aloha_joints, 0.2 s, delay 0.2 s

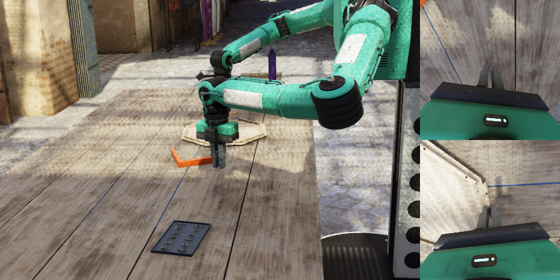R joints 71 48 -91 101 -106 77 -133, 563 -250 43, 0 0 -100, 13 -99 0, 8. L joints 34 66 -46 111 68 -88 106, 488 399 67, 0 0 -100, -93 36 1, 9. Torso joints 636. Base. Camera 268 1773 589, 17 -94 -31, -99 -16 -5
[0.591, 1.144, -0.810, 1.939, 1.181, -1.544, 1.858, 0.08, 1.231, 0.835, -1.594, 1.756, -1.847, 1.342, -2.315, 0.07, 0.636, 0.000, 0.000, 0.000]

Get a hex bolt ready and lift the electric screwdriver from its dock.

[0.533, 1.229, -0.721, 1.770, 1.246, -1.477, 2.129, 0.09, 1.228, 0.832, -1.596, 1.752, -1.850, 1.341, -2.319, 0.00, 0.636, 0.000, 0.000, 0.000]
